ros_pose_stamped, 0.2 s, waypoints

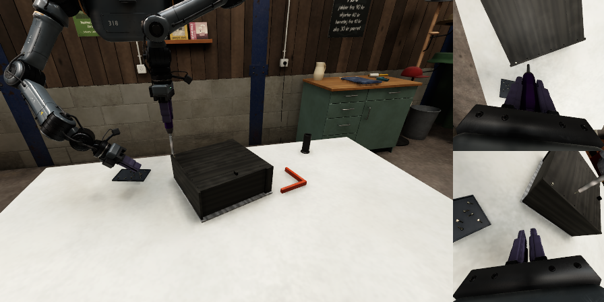R 381 -69 122, -3 71 -71, 57 59 57, 11. L 404 82 320, 0 0 -100, 95 -30 0, 27. Base. Camera 1208 74 581, -85 24 -46, 28 96 -2
right_pose: {position: {x: 0.3815, y: -0.0688, z: 0.1223}, orientation: {x: -0.270, y: -0.883, z: -0.362, w: 0.126}}
right_gripper: {position: 0.0109}
left_pose: {position: {x: 0.4043, y: 0.0820, z: 0.3205}, orientation: {x: 0.806, y: 0.592, z: 0.002, w: 0.000}}
left_gripper: {position: 0.0273}
base: {forward: 0.0000, left: 0.0000, turn_left: 0.000}

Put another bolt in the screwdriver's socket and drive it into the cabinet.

right_pose: {position: {x: 0.3729, y: -0.0761, z: 0.1167}, orientation: {x: -0.163, y: -0.922, z: -0.349, w: 0.053}}
left_pose: {position: {x: 0.4016, y: 0.0937, z: 0.3092}, orientation: {x: 0.806, y: 0.592, z: 0.001, w: -0.001}}
left_gripper: {position: 0.0000}
